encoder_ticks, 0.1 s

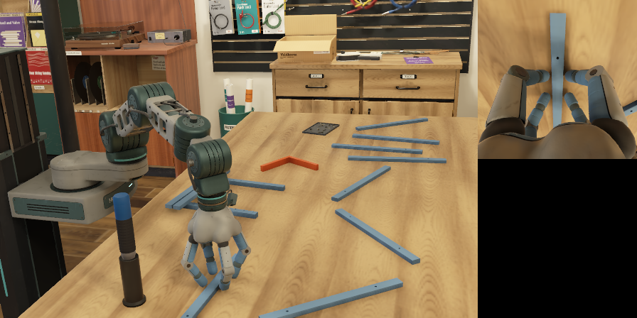R joints -4 46 57 52 -1 71 8, 612 -340 781, 0 0 -100, 65 -76 0, 48, tips 0 -33 158, 33 0 158, 0 34 158, -34 0 158. Torso joints 475. Base. Camera 1007 -1332 1400, -30 90 -32, 95 30 -5
2007,2574,2694,2638,2037,2859,2140,48,0,-33,158,33,0,158,0,34,158,-34,0,158,475,0,0,2048

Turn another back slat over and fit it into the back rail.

2006,2574,2694,2639,2037,2859,2140,39,0,-28,158,28,0,158,0,29,158,-29,0,158,475,0,0,2048
